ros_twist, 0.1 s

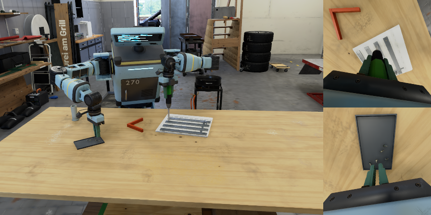R 524 -320 40, -1 1 -100, -89 -45 0, 10. L 412 124 186, -1 0 -100, -33 94 0, 33. Base. Camera 1881 -287 681, -91 23 -35, 25 97 -2

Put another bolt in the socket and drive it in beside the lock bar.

right_twist: {linear: {x: 0.000, y: 0.000, z: -0.004}, angular: {x: -0.01, y: -0.01, z: -0.02}}
right_gripper: {position: 0.010}
left_twist: {linear: {x: 0.000, y: 0.000, z: 0.000}, angular: {x: 0.00, y: 0.00, z: 0.00}}
left_gripper: {position: 0.000}
cmd_vel: {linear: {x: 0.000, y: 0.000}, angular: {z: 0.00}}
